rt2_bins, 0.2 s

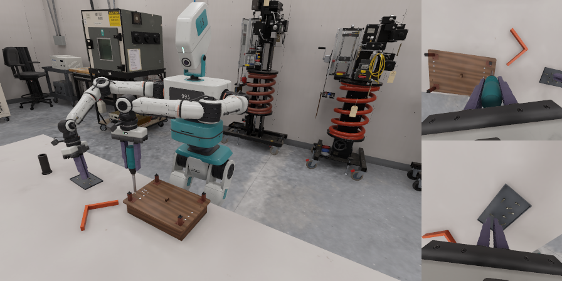R 501 -367 43, 2 26 -97, -92 -38 -12, 9. L 500 -23 208, 1 -1 -100, 25 -97 1, 37. Base. Camera 1070 628 687, -81 -42 -40, -48 88 4

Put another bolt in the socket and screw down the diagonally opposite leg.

0 131 107 126 108 137 81 236 128 128 128 128 128 128 255 128 128 128
